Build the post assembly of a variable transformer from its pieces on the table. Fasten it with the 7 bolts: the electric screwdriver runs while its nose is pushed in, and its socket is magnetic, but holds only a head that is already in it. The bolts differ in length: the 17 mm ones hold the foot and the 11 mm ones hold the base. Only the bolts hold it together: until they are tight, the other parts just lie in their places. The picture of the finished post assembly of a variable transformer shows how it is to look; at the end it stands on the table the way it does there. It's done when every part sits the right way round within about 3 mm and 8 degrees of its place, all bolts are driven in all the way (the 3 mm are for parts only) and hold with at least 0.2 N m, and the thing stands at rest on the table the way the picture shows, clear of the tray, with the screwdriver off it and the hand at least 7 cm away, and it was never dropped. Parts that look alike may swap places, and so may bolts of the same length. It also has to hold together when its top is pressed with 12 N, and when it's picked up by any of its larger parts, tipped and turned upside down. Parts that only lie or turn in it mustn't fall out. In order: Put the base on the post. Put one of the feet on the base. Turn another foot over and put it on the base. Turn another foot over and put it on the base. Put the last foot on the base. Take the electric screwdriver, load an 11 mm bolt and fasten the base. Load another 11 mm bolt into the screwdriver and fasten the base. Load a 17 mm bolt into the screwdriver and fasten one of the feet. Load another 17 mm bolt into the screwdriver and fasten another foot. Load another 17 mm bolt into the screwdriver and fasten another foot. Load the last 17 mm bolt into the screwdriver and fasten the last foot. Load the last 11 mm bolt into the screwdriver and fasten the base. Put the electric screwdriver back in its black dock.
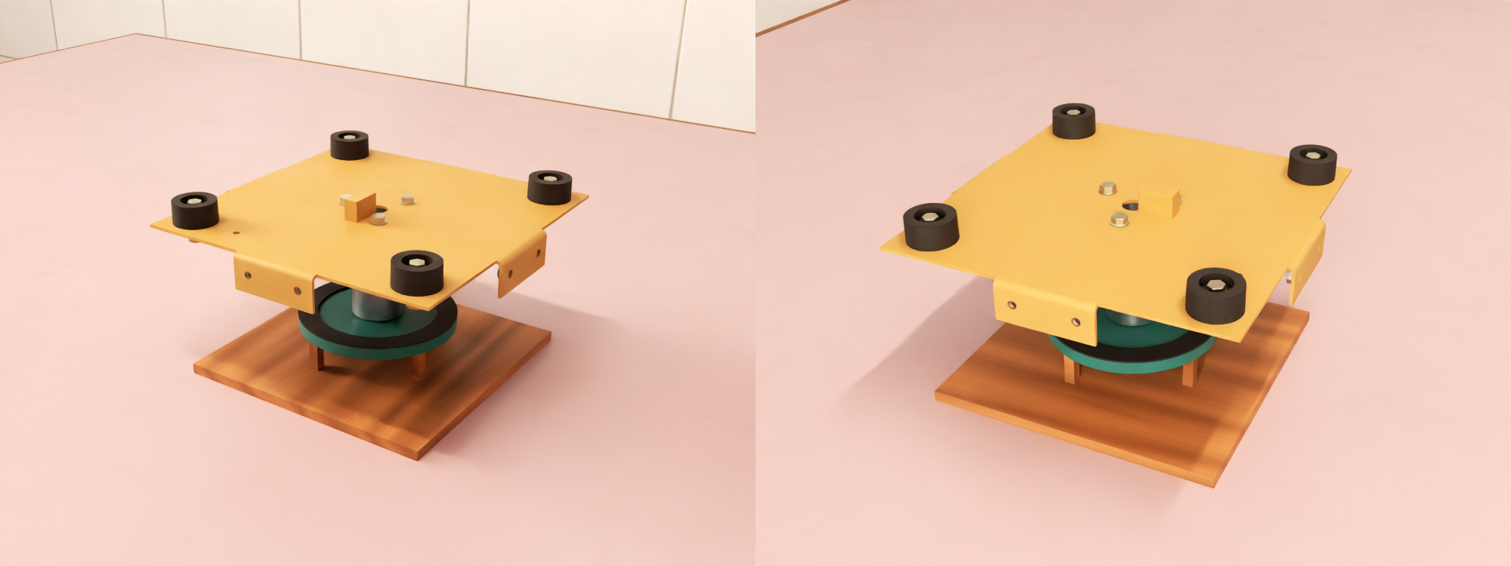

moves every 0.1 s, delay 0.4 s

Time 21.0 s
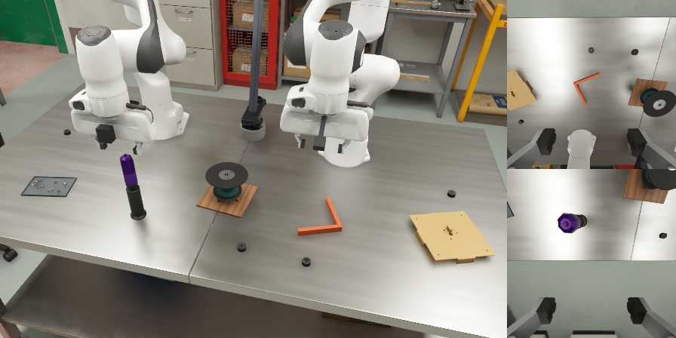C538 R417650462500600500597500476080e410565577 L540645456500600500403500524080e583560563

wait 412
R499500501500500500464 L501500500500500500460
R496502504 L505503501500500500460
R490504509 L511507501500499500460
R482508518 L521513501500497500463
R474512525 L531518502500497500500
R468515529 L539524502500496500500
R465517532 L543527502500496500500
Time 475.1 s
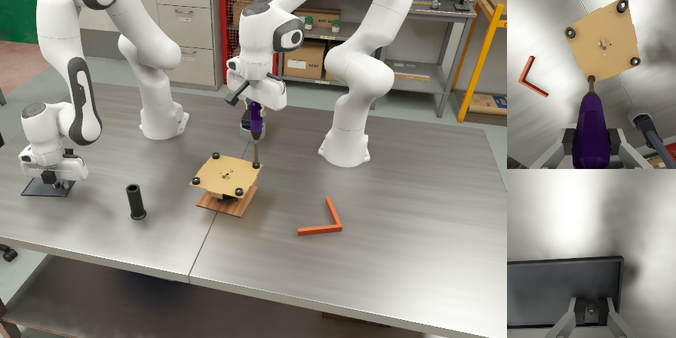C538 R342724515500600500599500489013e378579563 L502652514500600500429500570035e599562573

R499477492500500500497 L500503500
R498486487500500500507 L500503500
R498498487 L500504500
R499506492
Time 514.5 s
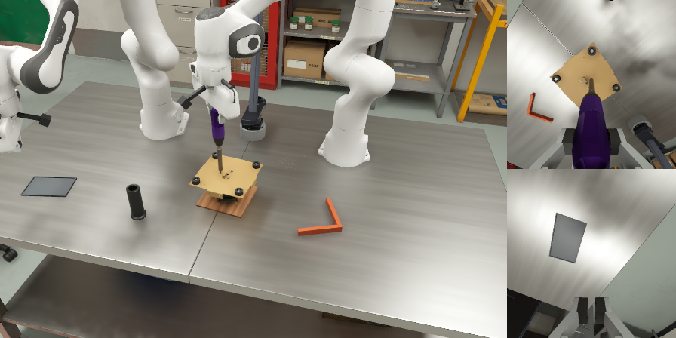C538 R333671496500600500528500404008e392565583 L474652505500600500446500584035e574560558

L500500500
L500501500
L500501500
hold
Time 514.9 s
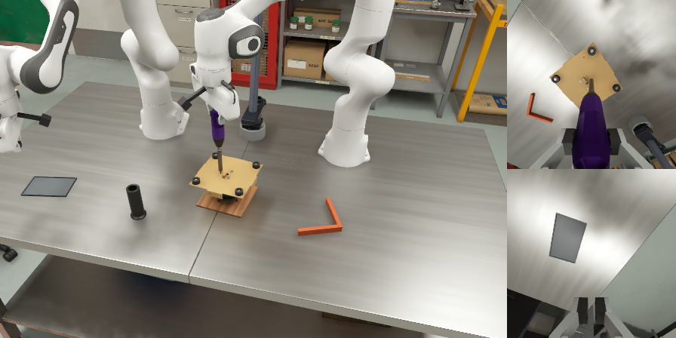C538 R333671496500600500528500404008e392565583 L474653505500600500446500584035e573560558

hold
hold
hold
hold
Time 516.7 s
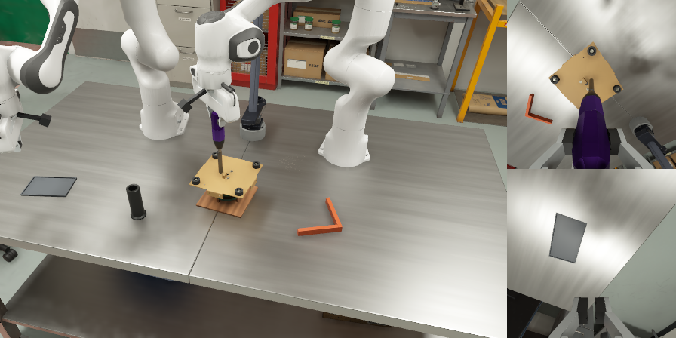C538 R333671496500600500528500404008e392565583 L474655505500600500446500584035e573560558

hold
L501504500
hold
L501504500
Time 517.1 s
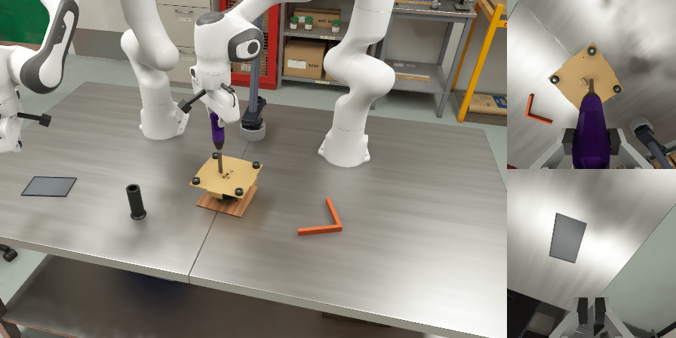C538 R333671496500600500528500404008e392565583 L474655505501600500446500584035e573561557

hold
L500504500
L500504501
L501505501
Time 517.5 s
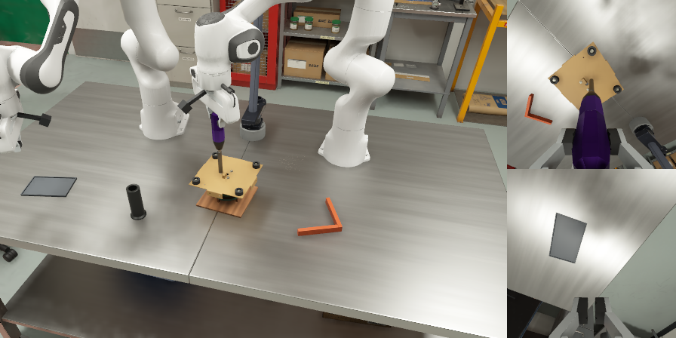C538 R333671496500600500528500404008e392565583 L474656505500600500446500584035e573561557

hold
hold
L500504500
hold
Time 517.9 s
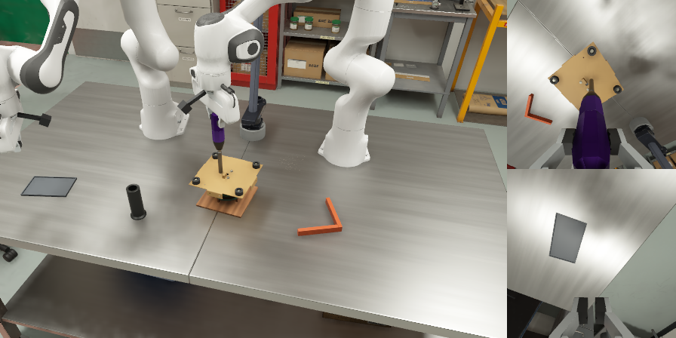C538 R333671496500600500528500404008e392565583 L474656505501600500446500584035e572561557

hold
hold
hold
L500504500
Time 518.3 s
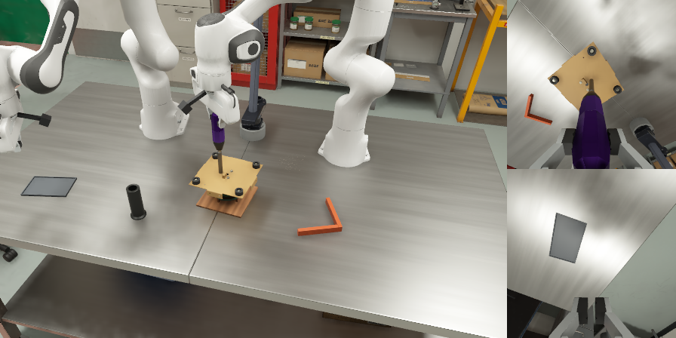C538 R333671496500600500528500404008e392565583 L474656505500600500446500584035e572561557

hold
hold
hold
hold
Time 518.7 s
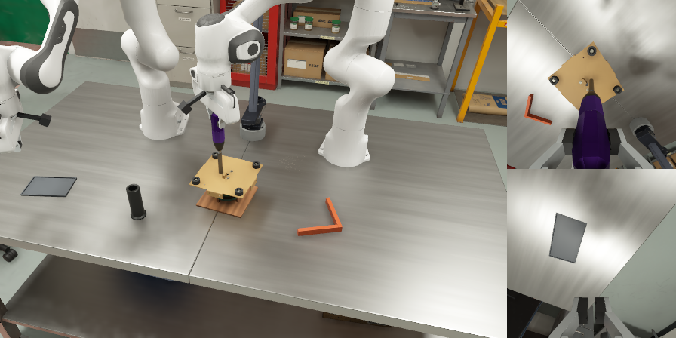C538 R333671496500600500528500404008e392565583 L474656505501600500446500584035e572561557

hold
hold
hold
hold
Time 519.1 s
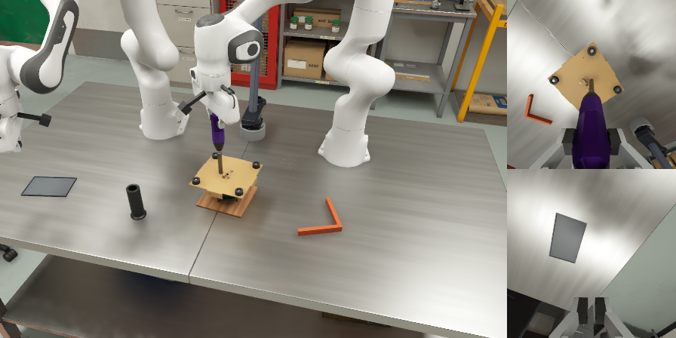C538 R333671496500600500528500404008e392565583 L474656505501600500446500584035e572561557

hold
L501500501500498500500
L501498500500497500500
L501497500500497500500
L500495500
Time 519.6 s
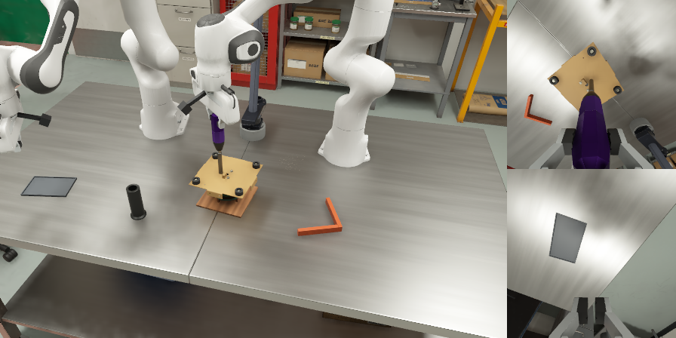C538 R333671496500600500528500404008e392565583 L474656505500600500446500584035e572561557

L500493500500498499500
L500490500500498499500
L500488500
L500486500
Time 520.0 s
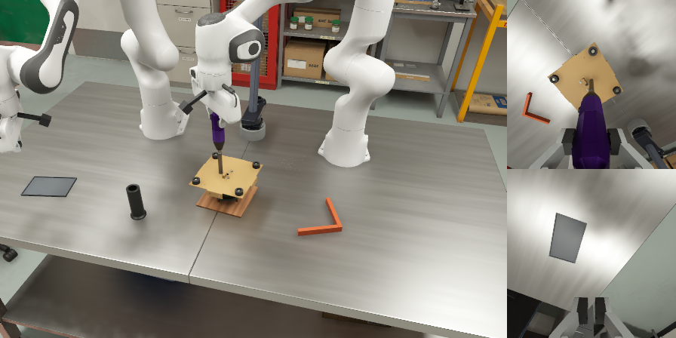C538 R333671496500600500528500404008e392565583 L474656505500600500443500582035e573561558

L501485500
L500485500
L500487500
L499491500
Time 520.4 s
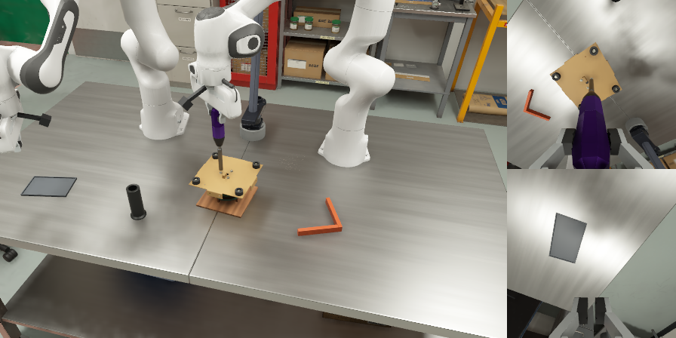C538 R333671496500600500528500404008e392565583 L474652505501600500441501581035e574560558

hold
hold
hold
hold
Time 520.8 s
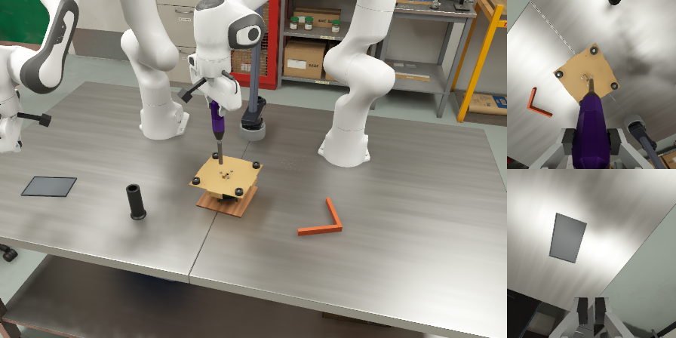C538 R333671496500600500528500404008e392565583 L474646505501600500441501581035e575560560

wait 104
L498498500
L493495498
L485492495
L473487491
L464483487
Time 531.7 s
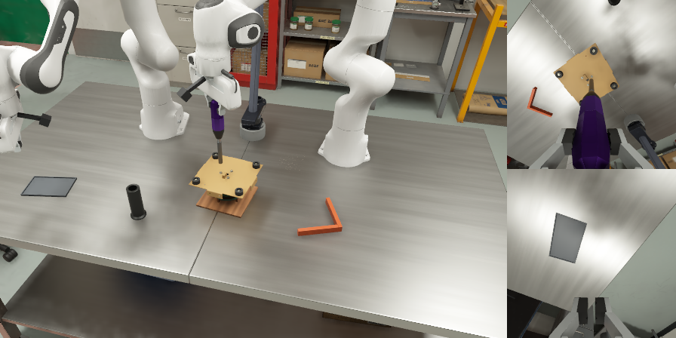C538 R333671496500600500528500404008e392565583 L474646505501600500441500581035e575560560

L457480485
L452482484500500501500
L449487483
L449493482e457522477
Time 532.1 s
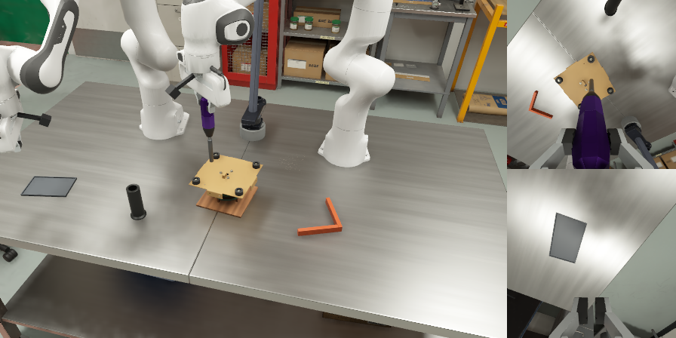C538 R333671496500600500528500404008e392565583 L463641501501600500441501581035e568562554

L450499482
L450505483
L451510482
L453514484
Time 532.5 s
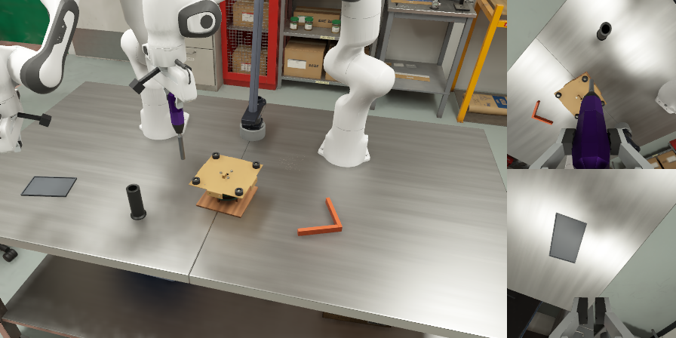C538 R333671496500600500528500404008e392565583 L442635494501600500441500581035e550569544

L458518485
L467521487
L481524492
L493523497
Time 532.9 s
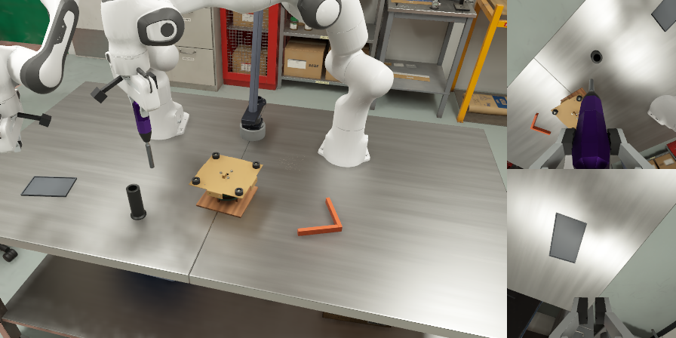C538 R333671496500600500528500404008e392565583 L423639488501600500441500581035e536580536

L498518499
R500500500 L500517500
L500520500
L500526500
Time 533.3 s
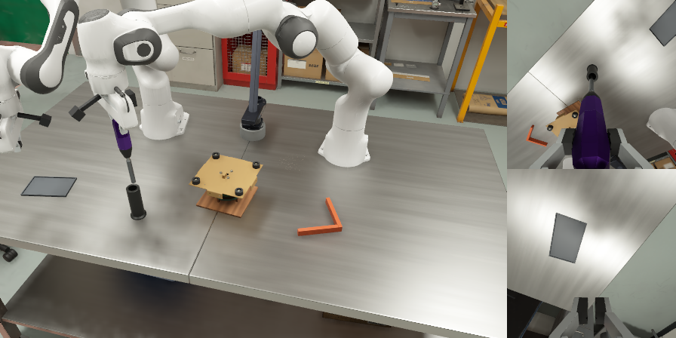C538 R333671495500600500528500404008e392565583 L412649483501600500441500581035e522597531

L499531500
L499532501
L500529500
L500524500
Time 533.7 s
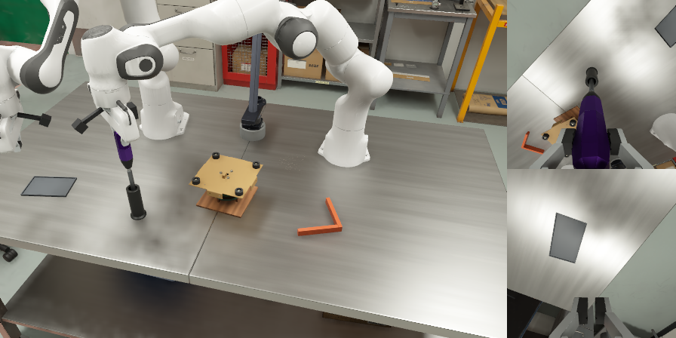C538 R333671496500600500528500404008e392565583 L411660483500600500441500581035e522598530

L500518499
L500512500
L500508500
L500506500
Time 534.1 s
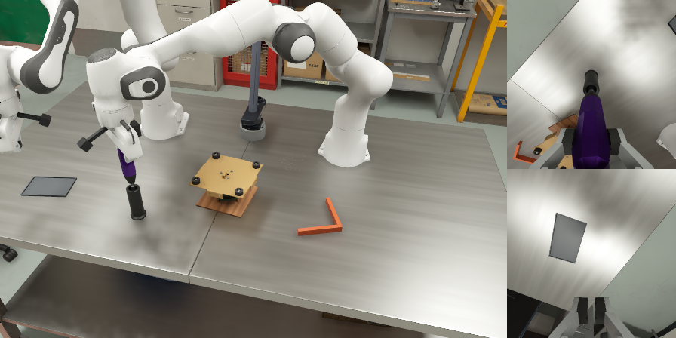C538 R333671495500600500528500404008e392565583 L411672483500600500441500581035e521600530

L500504500
hold
L500500501
L500501501500500500523
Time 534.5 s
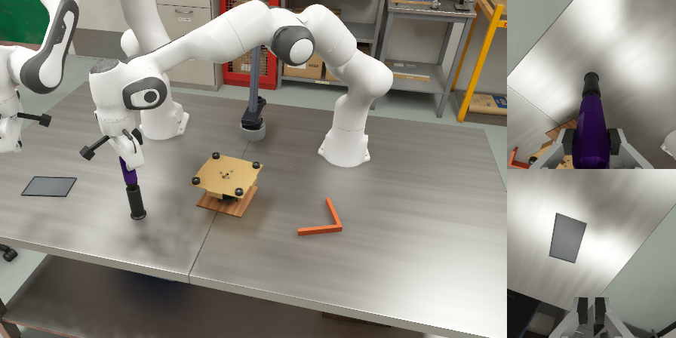C538 R333671496500600500528500404008e392565583 L411677483500600500441500581035e520601529

hold
hold
L501501500
hold
hold
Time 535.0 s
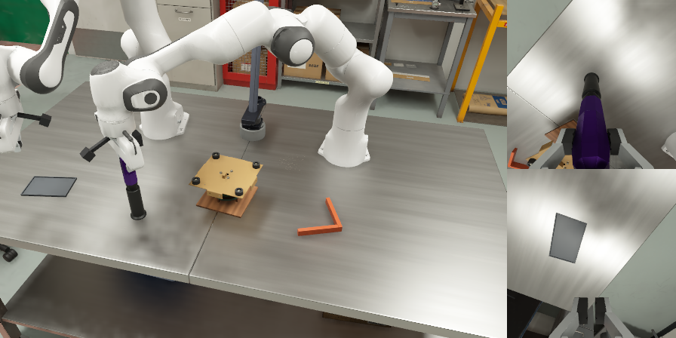C538 R333671496500600500528500404008e392565583 L411678483500600500441500581040e520601529

hold
hold
hold
hold
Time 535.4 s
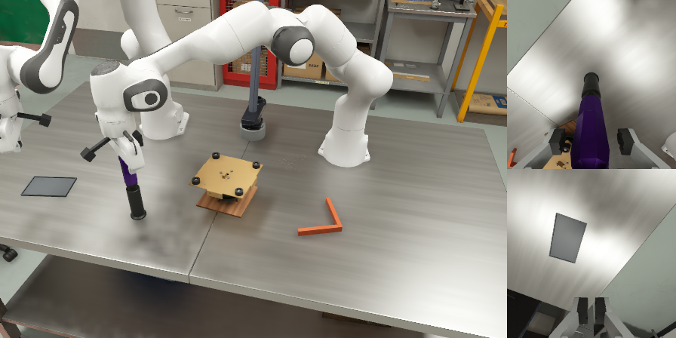C538 R333671496500600500528500404008e392565583 L411678483500600500441500581058e520601529

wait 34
L500496500
L500490500
L500481500
L501472500
L501465501
L500461501
L500468501
L500477500
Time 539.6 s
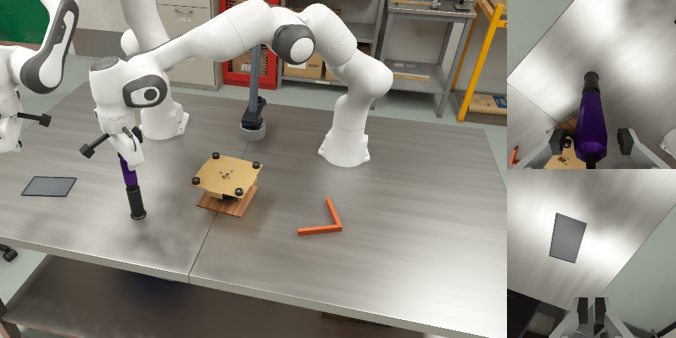C538 R333671496500600500528500404008e392565583 L412673484500600500441500581058e521599530

L500489500
L499495500
hold
hold
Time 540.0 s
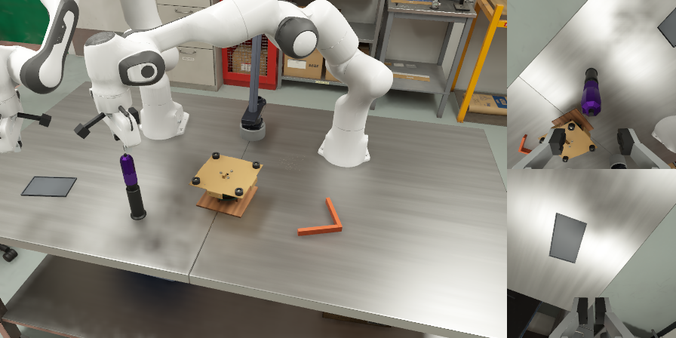C538 R333671496500600500528500404008e392565583 L412659484500600499441500581058e523597531

hold
hold
hold
hold
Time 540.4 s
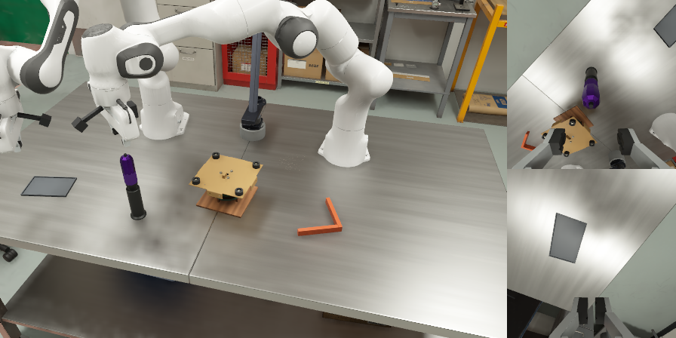C538 R333671496500600500528500404008e392565583 L411656484500600500441500581058e522597531

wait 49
R500500500500500500540
R500500500500500500540
R500500500500500500540
R500500500500500500540
R500500500500500500534
hold
hold
hold
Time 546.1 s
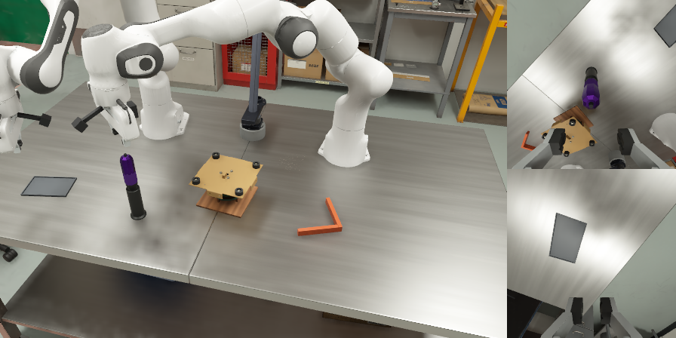C538 R333671496500600500528500404026e392565583 L411656484500600500441500581058e522597531

hold
hold
hold
hold
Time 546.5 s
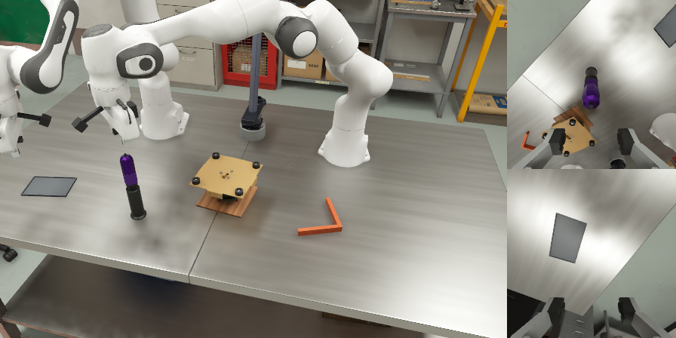C538 R333671496500600500528500404060e392565583 L411656484500600500441500581058e522597531

hold
hold
hold
hold
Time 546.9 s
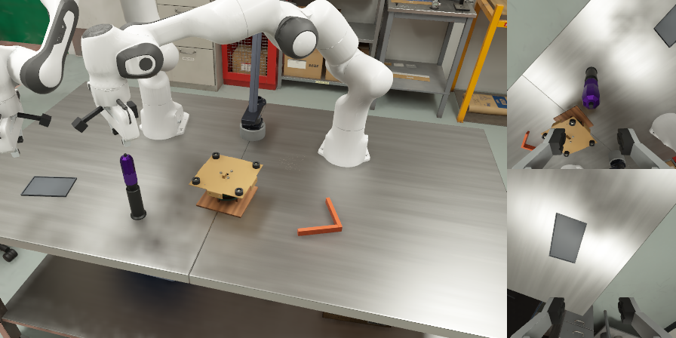C538 R333671496500600500528500404060e392565583 L411656484500600500441500581058e522597531

hold
hold
hold
hold
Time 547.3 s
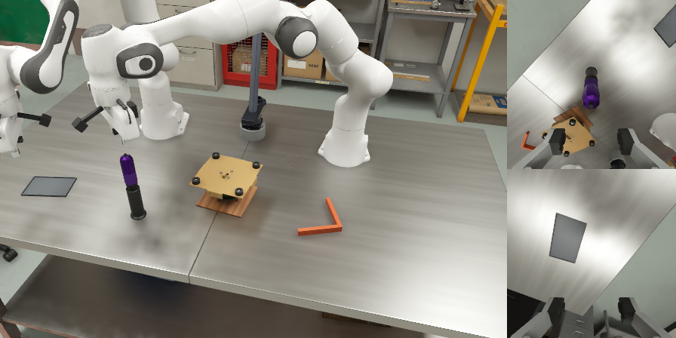C538 R333671496500600500528500404060e392565583 L411656484500600500441500581058e522597531

done
